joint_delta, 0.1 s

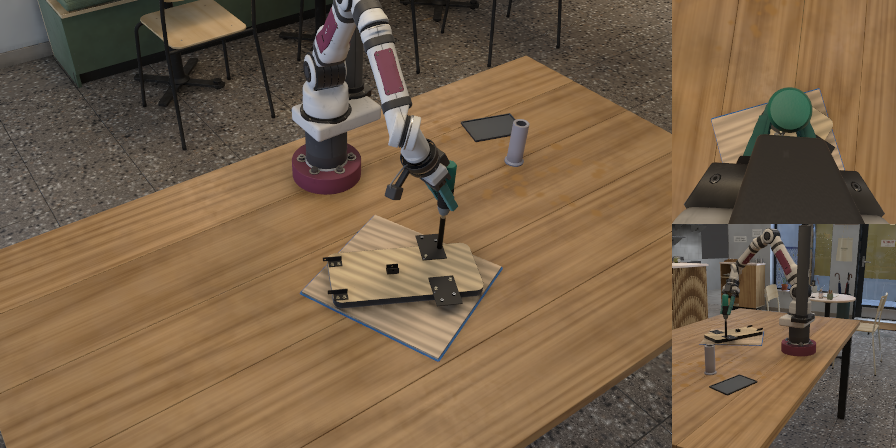R joints 13 30 102 14 72 -145, 389 33 161, -2 50 -86, 100 4 0, 30. Camera 1183 -754 1045, -63 42 -65, 55 83 0

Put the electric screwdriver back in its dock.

R488485500494505518471
